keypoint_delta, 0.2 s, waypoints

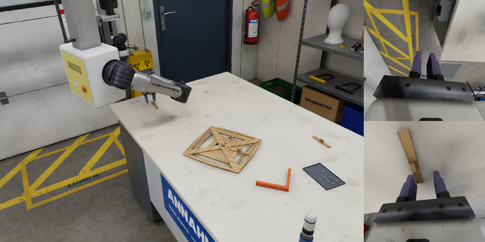R -261 865 1773, 0 100 0, -93 0 -37, 40. L -441 687 1982, 0 100 0, 38 0 -93, 16. Base. Camera 896, -3 51 86, 100 6 0

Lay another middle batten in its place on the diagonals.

R506481500485500494515500506 L501500500 B500500500
